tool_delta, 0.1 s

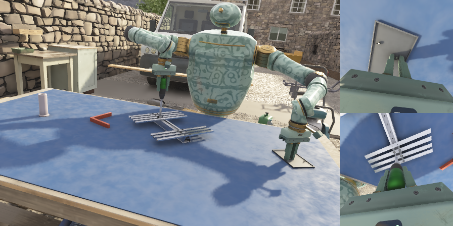R -13 279 1244, 0 100 -1, -92 0 -40, 34. L 531 442 917, 0 100 0, -96 0 -28, 14. Base. Camera 457, 3 31 95, 100 -9 0

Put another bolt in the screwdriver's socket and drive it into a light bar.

R500500503500500500490 L500500500 B500500500
